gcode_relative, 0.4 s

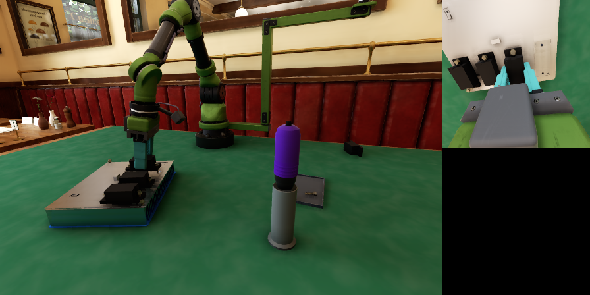R 430 2 78, 6 -16 -99, -92 -38 1, 33. Camera 831 410 283, -86 -40 -31, -40 91 -4

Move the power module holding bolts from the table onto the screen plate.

G91 G1 X0.4 Y0.0 Z-10.4 A0.0 B0.0 C0.0 S0.2
